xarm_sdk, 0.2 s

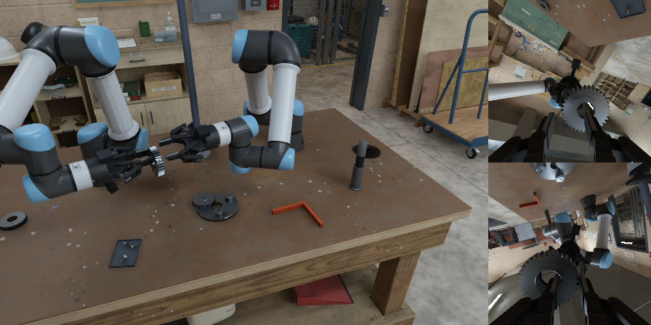R 502 -243 310, -25 97 0, -93 -24 26, 27. L 484 -165 314, 26 -97 0, 84 22 -50, 44. Camera 1419 -227 825, -81 25 -52, 30 95 -1
right.set_servo_cartesian([502.4, -243.4, 310.3, 90.9, 74.9, -164.5])
right.set_gripper_position(274)
left.set_servo_cartesian([484.1, -164.6, 314.4, -89.7, 60.2, -164.9])
left.set_gripper_position(438)

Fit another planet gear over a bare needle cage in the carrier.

right.set_servo_cartesian([502.4, -243.3, 311.2, 90.0, 75.2, -165.4])
right.set_gripper_position(0)
left.set_servo_cartesian([485.5, -167.5, 314.4, -89.7, 60.2, -164.9])
